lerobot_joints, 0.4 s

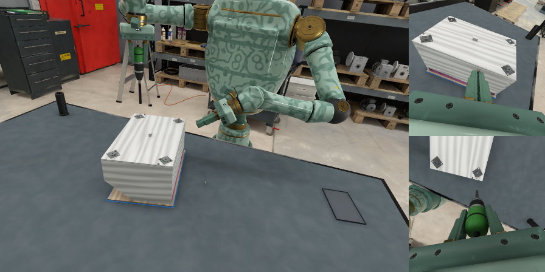R joints 90 53 -72 109 140 -131 48, 442 -257 364, 0 0 -100, 82 -57 0, 34. L joints 35 40 -61 120 37 -47 -144, 444 33 201, 55 -66 -51, -77 -64 0, 2. Torso joints 389. Base. Camera 1067 392 574, -76 -41 -51, -52 85 10
{"right_j1.pos": 89.6, "right_j2.pos": 52.9, "right_j3.pos": -72.0, "right_j4.pos": 108.7, "right_j5.pos": 139.6, "right_j6.pos": -131.4, "right_j7.pos": 48.3, "right_grip.pos": 31, "left_j1.pos": 34.6, "left_j2.pos": 39.6, "left_j3.pos": -61.0, "left_j4.pos": 119.7, "left_j5.pos": 37.1, "left_j6.pos": -46.7, "left_j7.pos": -144.2, "left_grip.pos": 2, "t1.pos": 389.0, "forward.pos": 0.0, "left.pos": 0.0, "turn_left.pos": 0.0}

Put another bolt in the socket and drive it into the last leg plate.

{"right_j1.pos": 89.7, "right_j2.pos": 53.1, "right_j3.pos": -71.9, "right_j4.pos": 108.8, "right_j5.pos": 139.6, "right_j6.pos": -131.4, "right_j7.pos": 48.2, "right_grip.pos": 23, "left_j1.pos": 34.5, "left_j2.pos": 39.6, "left_j3.pos": -61.0, "left_j4.pos": 119.6, "left_j5.pos": 37.1, "left_j6.pos": -46.6, "left_j7.pos": -144.3, "left_grip.pos": 0, "t1.pos": 389.1, "forward.pos": 7.1, "left.pos": -66.2, "turn_left.pos": -0.1}
